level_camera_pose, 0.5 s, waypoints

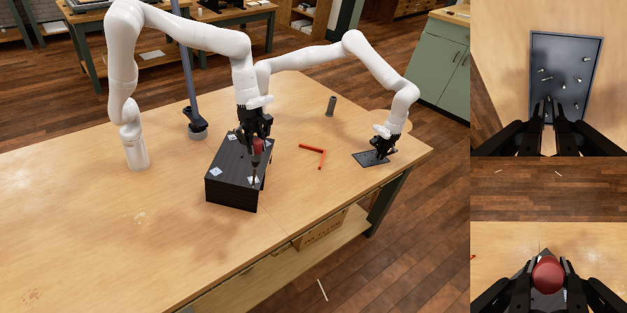R 81 603 732, 21 92 -32, -83 0 -55, 36. L 699 900 1048, 0 100 0, -38 0 93, 11. Camera 932, 1 66 75, 100 -2 0
R520651433521592468417500445036 L675725512500600500462500593011

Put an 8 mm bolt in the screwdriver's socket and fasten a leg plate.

R520652433521592468417500445026 L675726512500600500462500593006
